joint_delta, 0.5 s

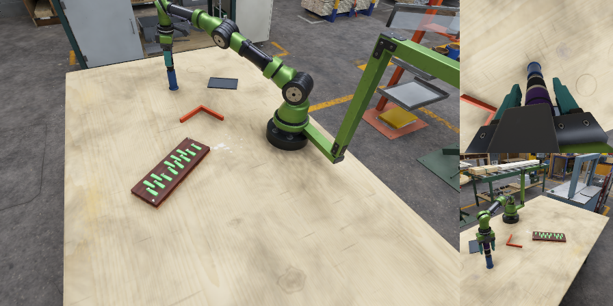R joints 53 63 -24 29 -10 103 -78, 319 -529 909, 5 -8 -100, -33 -94 6, 62. Camera 520 583 1430, -29 -63 -72, -91 41 1

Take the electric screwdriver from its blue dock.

R501506498486494513498467
